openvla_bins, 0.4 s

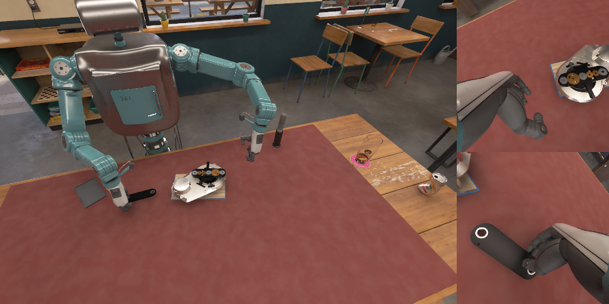R -449 216 950, -13 36 92, 26 91 -32, 16, tips 16 33 124, 23 64 125, 6 65 125. L 72 -6 982, -46 29 84, -26 -95 19, 30, tips 16 -16 107, 16 -79 108, 6 -44 74. Base. Camera 850, 1 -70 -71

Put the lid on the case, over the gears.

131 130 117 128 128 128 55 128 129 129 128 127 128 128 127 128 128 128 128 128 128 128 80 128 128 128 128 128 128 128 128 128 128 128 128
